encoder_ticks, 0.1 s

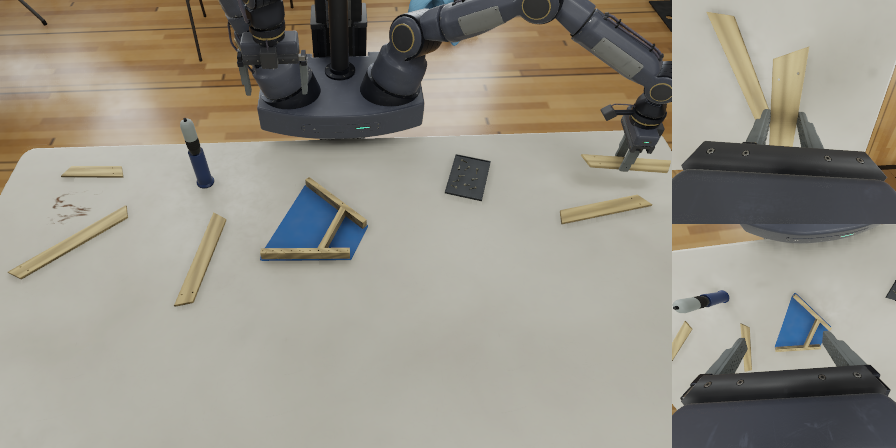R joints -20 6 10 101 -19 84 34, 354 -131 332, 0 0 -100, 1 100 0, 110. L joints 44 42 -22 56 5 67 22, 369 684 103, -1 0 -100, -99 14 1, 38. Torso joints 480. Base. Camera 1290 19 1011, -63 -3 -77, 0 100 -4
1825,2120,2164,3197,1837,2999,2435,110,2548,2531,1795,2682,2102,2805,2300,38,480,0,0,2048

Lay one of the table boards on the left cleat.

1847,2109,2144,3212,1833,2983,2437,70,2525,2503,1807,2740,2078,2777,2237,32,480,0,0,2048
